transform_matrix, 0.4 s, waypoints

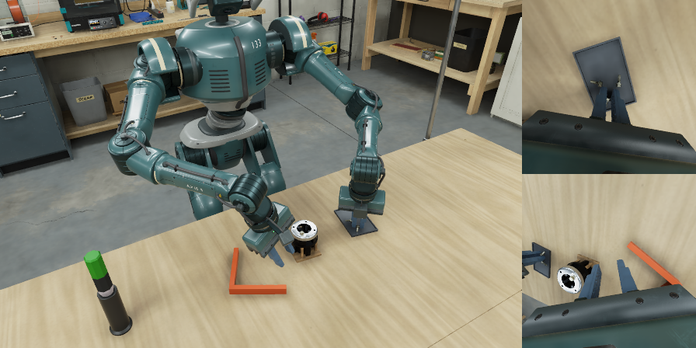R 579 -117 81, 5 34 -94, 35 -89 -30, 30. L 524 148 18, -17 15 -98, 67 74 0, 10. Base. Camera 1119 -418 721, -75 35 -56, 46 89 -5
right matrix: 0.937 0.345 0.054 0.579 0.308 -0.889 0.338 -0.117 0.165 -0.300 -0.939 0.081; gripper: 0.030
left matrix: -0.724 0.669 -0.166 0.524 0.653 0.743 0.147 0.148 0.221 -0.002 -0.975 0.018; gripper: 0.010
base: 0.000 0.000 0.000

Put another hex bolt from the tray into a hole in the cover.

right matrix: 0.937 0.345 0.054 0.579 0.308 -0.889 0.338 -0.118 0.165 -0.300 -0.939 0.081
left matrix: -0.724 0.669 -0.166 0.526 0.653 0.743 0.147 0.146 0.222 -0.002 -0.975 0.019
